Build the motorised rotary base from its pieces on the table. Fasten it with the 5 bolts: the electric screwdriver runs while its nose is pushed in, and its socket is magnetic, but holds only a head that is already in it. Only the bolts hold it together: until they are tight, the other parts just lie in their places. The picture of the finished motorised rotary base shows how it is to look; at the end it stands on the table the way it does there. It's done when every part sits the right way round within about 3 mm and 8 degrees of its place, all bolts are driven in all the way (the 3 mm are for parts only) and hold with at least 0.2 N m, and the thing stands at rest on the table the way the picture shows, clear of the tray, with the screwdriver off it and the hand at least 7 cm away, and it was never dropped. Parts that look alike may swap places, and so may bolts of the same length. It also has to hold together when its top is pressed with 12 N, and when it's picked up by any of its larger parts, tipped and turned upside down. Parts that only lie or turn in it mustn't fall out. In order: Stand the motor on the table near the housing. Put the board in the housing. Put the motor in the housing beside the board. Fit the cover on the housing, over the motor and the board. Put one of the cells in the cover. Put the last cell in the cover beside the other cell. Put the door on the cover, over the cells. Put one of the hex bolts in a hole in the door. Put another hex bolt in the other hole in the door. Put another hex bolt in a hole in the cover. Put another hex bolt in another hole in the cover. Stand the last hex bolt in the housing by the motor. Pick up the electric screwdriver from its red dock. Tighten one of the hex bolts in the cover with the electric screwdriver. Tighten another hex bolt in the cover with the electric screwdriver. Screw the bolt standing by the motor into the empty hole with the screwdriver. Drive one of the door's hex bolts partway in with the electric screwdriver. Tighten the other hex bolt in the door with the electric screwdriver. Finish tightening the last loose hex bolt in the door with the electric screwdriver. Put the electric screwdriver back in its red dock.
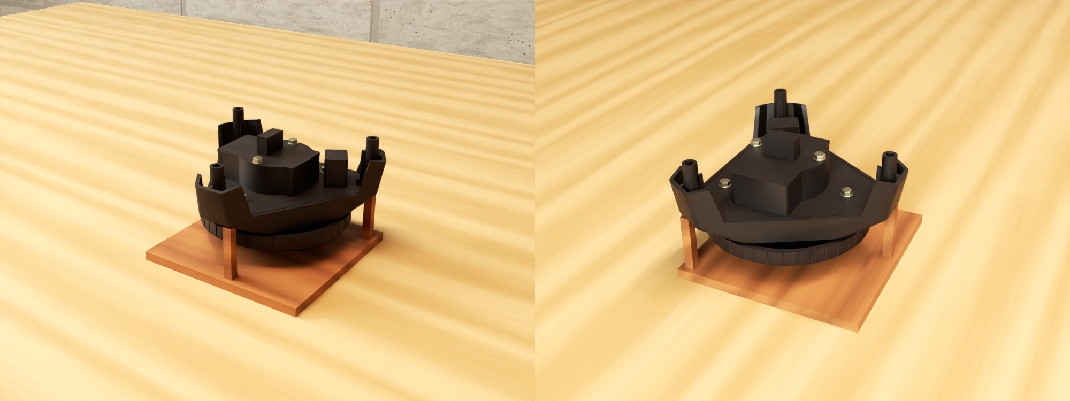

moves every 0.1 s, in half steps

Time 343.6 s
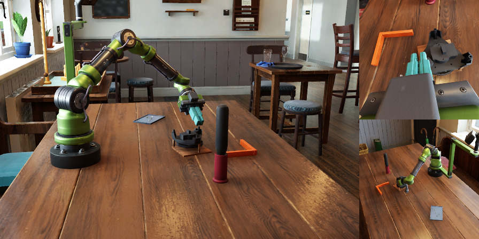C515 R520598609531553421407499463006e449521621

R500500500489500496500
R498500501488500497500
R498500501486500495500
R498500501488500494500
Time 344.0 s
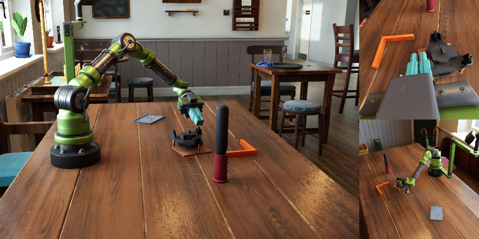C515 R520598609532545417407499463006e448525625

R498500501489500496500
R500500500489500496500
R498500501489500496500
R498500501489500496500
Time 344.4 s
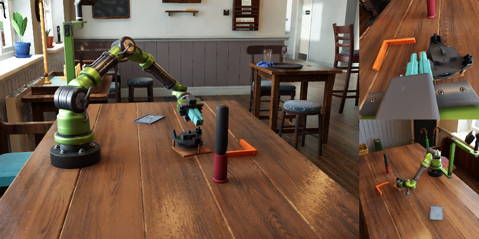C515 R520598610534536413407499463006e447529628

R500500500490500497500
R500502500
hold
R500502500
hold
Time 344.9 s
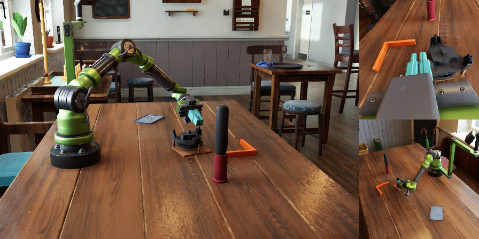C515 R520598610534533412407499463006e447531629

hold
hold
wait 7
R500500500500500500515
R500500500500500500504
